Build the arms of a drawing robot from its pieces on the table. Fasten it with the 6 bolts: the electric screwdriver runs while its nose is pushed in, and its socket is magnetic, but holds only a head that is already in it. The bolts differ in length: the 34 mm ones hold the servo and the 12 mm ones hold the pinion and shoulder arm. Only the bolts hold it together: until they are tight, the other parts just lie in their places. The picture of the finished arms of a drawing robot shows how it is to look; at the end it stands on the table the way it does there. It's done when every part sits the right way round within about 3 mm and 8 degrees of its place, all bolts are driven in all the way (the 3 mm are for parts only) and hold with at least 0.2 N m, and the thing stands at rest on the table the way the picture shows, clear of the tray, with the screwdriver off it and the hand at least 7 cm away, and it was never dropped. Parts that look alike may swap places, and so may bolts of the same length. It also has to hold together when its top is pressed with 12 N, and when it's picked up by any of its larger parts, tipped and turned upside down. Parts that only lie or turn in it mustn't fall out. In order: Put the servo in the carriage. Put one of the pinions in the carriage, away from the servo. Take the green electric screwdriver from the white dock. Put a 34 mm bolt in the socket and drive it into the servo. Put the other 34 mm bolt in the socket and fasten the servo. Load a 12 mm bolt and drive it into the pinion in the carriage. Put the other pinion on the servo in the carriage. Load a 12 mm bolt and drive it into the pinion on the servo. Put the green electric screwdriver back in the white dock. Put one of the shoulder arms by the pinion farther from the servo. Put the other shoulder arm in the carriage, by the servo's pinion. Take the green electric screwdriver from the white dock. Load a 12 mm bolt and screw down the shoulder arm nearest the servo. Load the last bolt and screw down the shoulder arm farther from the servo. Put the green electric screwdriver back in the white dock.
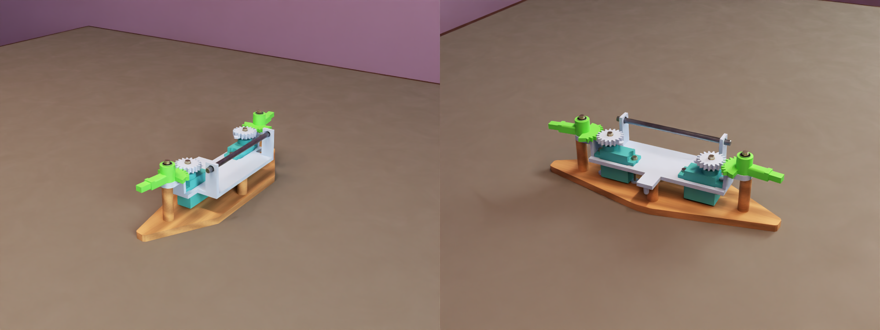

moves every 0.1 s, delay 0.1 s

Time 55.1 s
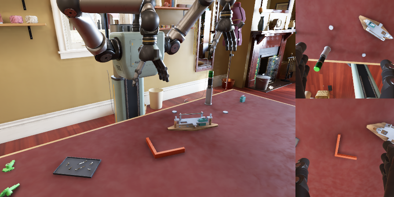C520 R502556447500600500584500554126t500425645i523574647m500574647r477574647e428480449 L596532504500600500416500446126t500576645i523426647m500426647r477426647e590463579

R499499501 L499499501
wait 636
R499496501 L499496501
R499491501e501492499 L499491501e500492498
R500485501e502485499 L499485501e501485498
R500480501e502480499 L499480501e502480498
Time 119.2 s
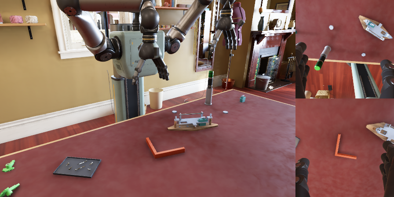C520 R502552447500600500584500554126t500425645i523574647m500574647r477574647e428476450 L596528504500600500416500446126t500576645i523426647m500426647r477426647e590459579

R499477501e501477499 L499476501e501476498
R499472501e501472499 L499472501e501472498
R499469501e501469499 L499469501e501468498
R499466501e502465497 L499466501e502464498
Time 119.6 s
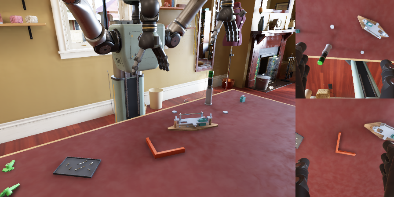C520 R502540447500600500584500554126t500425645i523574647m500574647r477574647e428465451 L596516504500600500416500446126t500576645i523426647m500426647r477426647e589448579

R499465501e502462495 L499464501e505460498
R499464501e502459493 L500463501e507456497
R499463501e501457490 L500463501e509452494
R499465501e502457487 L499464500e511449491
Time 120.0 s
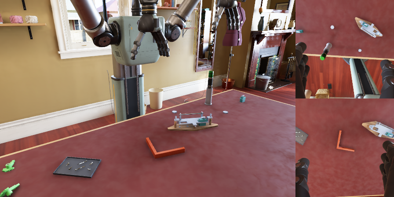C520 R502525447500600500584500554126t500425645i523574647m500574647r477574647e428452453 L596501504500600496416497446126t500576645i523426647m500426647r477426647e587437581

R499467501e502456484 L499465499e513446489
R499471501e503458481 L499468500e514446487
R499474500e503461479 L500471500e515446486
R499479500e502465477 L500476500e516449484
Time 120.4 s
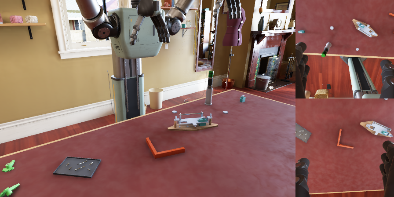C520 R502512447500600500584500554126t500425645i523574647m500574647r477574647e428440455 L596489504499600494416496446126t500576645i523426647m500426647r477426647e587426583

R499483501e502470477 L500480499e516454484
R499489501e502476478 L499486499e515461485
Re502483480 Le514469487
Re501488484 Le512478490
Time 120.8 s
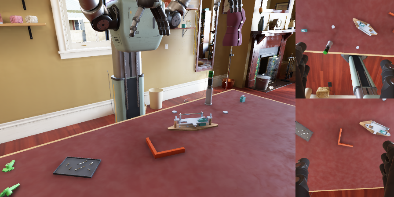C520 R502507447499600500584500554126t500425645i523574647m500574647r477574647e428433452 L596483504500600498416499446126t500576645i523426647m500426647r477426647e588418580

Re501493489 Le510486494
hold
hold
hold
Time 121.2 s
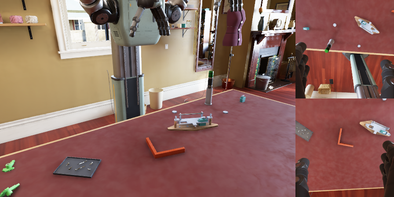C520 R502508447500600500584500554126t500425645i523574647m500574647r477574647e428432449 L596484504500600500416500446126t500576645i523426647m500426647r477426647e591414579

B500501500
B499509500
B496523501
B494535501
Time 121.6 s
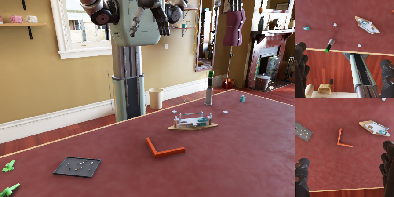C520 R504508448500600501584499554126t500425645i523574647m500574647r477574647e432431452 L598483505501600500416501446126t500576645i523426647m500426647r477426647e594414582

B494538501
B496529501
L499499501 B498514500
hold
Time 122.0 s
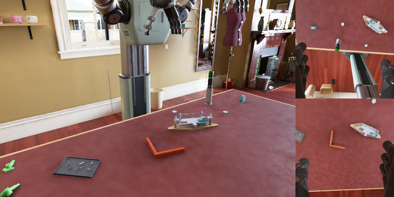C520 R518507461499600499584502554126t500425645i523574647m500574647r477574647e441431460 L612484518499600499416498446126t500576645i523426647m500426647r477426647e603414591

hold
hold
hold
hold
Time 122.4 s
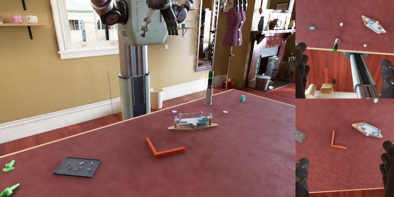C520 R512508456500600501584499554126t500425645i523574647m500574647r477574647e440432460 L606483513501600500416501446126t500576645i523426647m500426647r477426647e602414590

hold
hold
hold
hold
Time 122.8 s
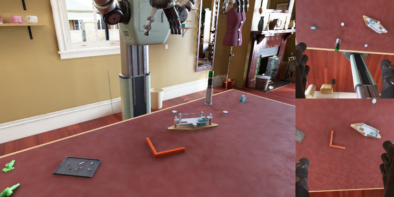C520 R515507458499600500584500554126t500425645i523574647m500574647r477574647e441431460 L609483515500600500416500446126t500576645i523426647m500426647r477426647e603414590

hold
hold
L502499504
L504499506499498500500
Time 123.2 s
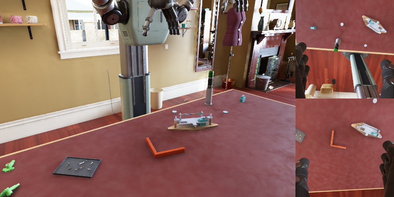C520 R514508458500600500584500554126t500425645i523574647m500574647r477574647e441431460 L609483515500600500416500446126t500576645i523426647m500426647r477426647e603414590

L506498507499496499500
L508497508499495499500
L510496510498494499500e499499510
L513495513497492499500
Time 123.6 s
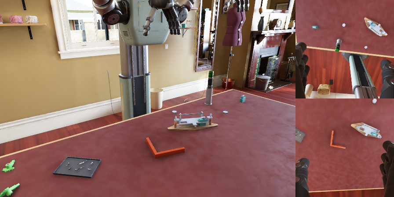C520 R514508458500600500584500554126t500425645i523574647m500574647r477574647e441431460 L612482518501600498420500440126t500576645i523426647m500426647r477426647e603414594

L516495517497490498500e499500517
L518496520497489498500
L519496522497488499500e500503521
L521497524496486499500e499504524
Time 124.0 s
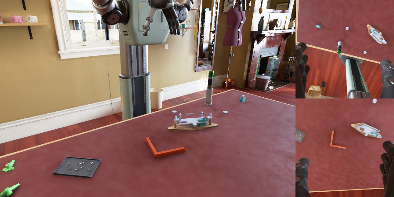C520 R514508458500600500584500554126t500425645i523574647m500574647r477574647e441431460 L621481525503600493431498428126t500576645i523426647m500426647r477426647e604415604

L521499526496485500500e500505527
L521501528495484500500e501508528
L521503530495483501500e501511530
L519505531495483502500e501513530
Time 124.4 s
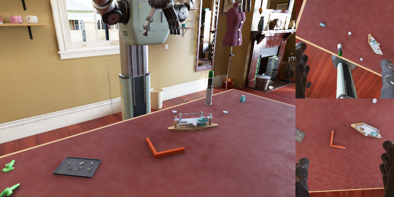C520 R514508458500600500584500554126t500425645i523574647m500574647r477574647e441432460 L631482537505599487450491414126t500576645i523426647m500426647r477426647e604419617

L518508531494482502500e501515531
L516512530494482503500e502519531
L513516528494482504500e503522529
L511519525494483505500e504524528
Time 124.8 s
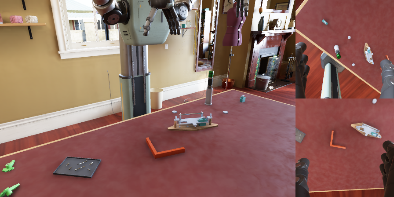C520 R514508458500600500584500554126t500425645i523574647m500574647r477574647e441432460 L638487549504598479476480405126t500576645i523426647m500426647r477426647e605428632

L508523521494484506500e505527526
L504526517494484508500
L500528512494485509500e508532520
L498531507495486509500
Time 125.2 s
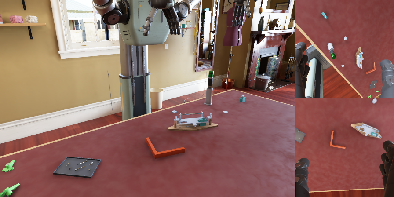C520 R515507458500600500584500554126t500425645i523574647m500574647r477574647e441431460 L641499556498595470502470405126t500576645i523426647m500426647r477426647e608442643

L495533503496487510500
L493536499496488512500
L491538494497488513500e513538504
L487537489498490512500e515539499
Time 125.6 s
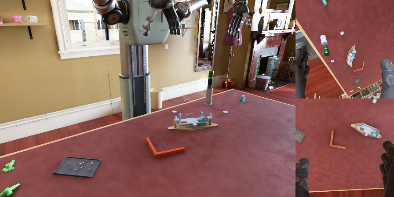C520 R514508458500600500584500554126t500425645i523574647m500574647r477574647e441432460 L638517555486592462528467410126t500576645i523426647m500426647r477426647e613458648

L483536485499492512500e516538494
L480533480500493511500e517534489
L476531476501495511500e518532484
L474527474502496510500
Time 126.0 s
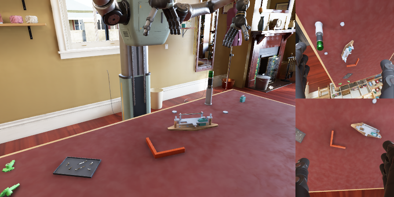C520 R515507458500600500584500554126t500425645i523574647m500574647r477574647e441432460 L631529547476589461540473413126t500576645i523426647m500426647r477426647e620473644

L473526474503497508500
L472522474504499507500e518522474
L471520475505500506500e518517471
Re502498498 L472517476505500504500e516511470
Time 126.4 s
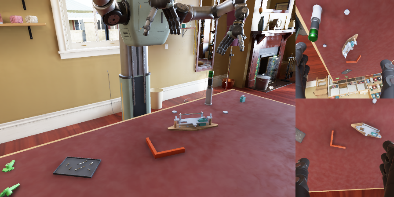C520 R515507458499600500584500554126t500425645i523574647m500574647r477574647e441431460 L617541535466588466545484412126t500576645i523426647m500426647r477426647e627482633

L473514478506500501500
L471512478507500500500e515501464
Re502500501 L471511478508500499500e515493461
L479511485508500498500e511492467
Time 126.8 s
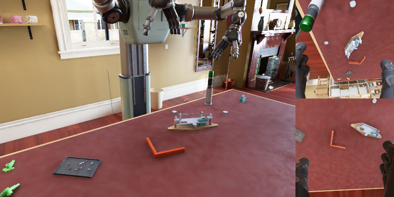C520 R515507458500600500584500554126t500425645i523574647m500574647r477574647e441430459 L608546528465590474545491411126t500576645i523426647m500426647r477426647e632483620

L483508490508500496500e509490468
Re502500501 L486506492507500495500e507485470
L489508496507499494500e505485474
L494505498507499493500e503484475
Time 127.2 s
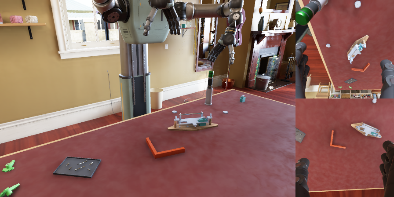C520 R514508458499600500584500554126t500425645i523574647m500574647r477574647e441432460 L603550524472595484546498411126t500576645i523426647m500426647r477426647e635477608

L497503499506498493500e502482477
L499503501506498493500e501482479
L501503502506498493500e499482481
L504502503505498493500e498483484
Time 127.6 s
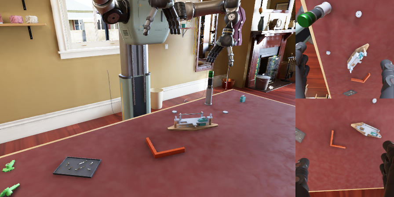C520 R514508458500600500584500554126t500425645i523574647m500574647r477574647e441432460 L603552524483598492548501412126t500576645i523426647m500426647r477426647e635470600

L505499504504498493500e498483486
L505499504504498493500e498483487
L505500504503497494500e497486488
L506499503503497494500
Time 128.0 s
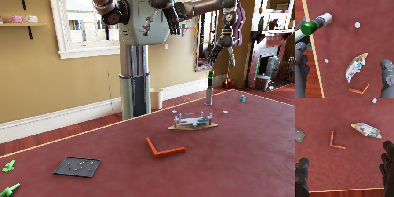C520 R514508458500600500584500554126t500425645i523574647m500574647r477574647e441432460 L606552526493600497552501414126t500576645i523426647m500426647r477426647e634463595

L505498503502498495500e498489492
L504499504502499496500
L503498503501499497500e498492495
L502498502501499498500
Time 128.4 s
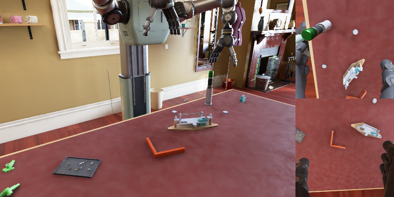C520 R514507458500600500584500554126t500425645i523574647m500574647r477574647e441431460 L609552527499600500554500416126t500576645i523426647m500426647r477426647e633459593

hold
L499499501
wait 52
Li500495498r500495498
Li500487494r500487494
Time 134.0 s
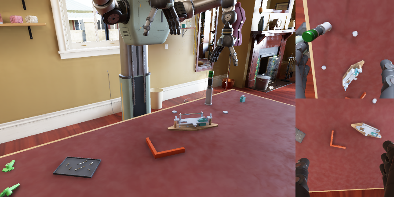C520 R514508458500600500584500554126t500425645i523574647m500574647r477574647e441431460 L609552527499600500554500416126t500576645i523423646m500426647r477423646e633458593

Li500477487r500477487
hold
Li500485489r500485489
Li500492493r500492493
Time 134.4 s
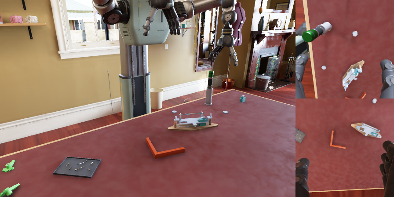C520 R514507458500600500584500554126t500425645i523574647m500574647r477574647e441431460 L609552527499600500554500416126t500576645i523403634m500426647r477403634e633458593

hold
hold
hold
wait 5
L501500501500498499500t500498501m500504501
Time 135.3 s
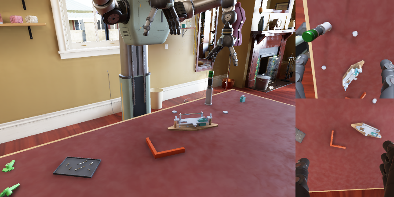C520 R514507458500600500584500554126t500425645i523574647m500574647r477574647e441431460 L609552527499600500554500416126t500576645i523398629m500426647r477398629e633458593

L503501503500494499500t500494502i500503503m500511503r500503502
L506504505500489500500t500484505i500504504m500525506r500504504
L510506508500482500500t500472506i500506505m500543504r500505504
L513509510501476500500t500473504i500506505m500541501r500506505
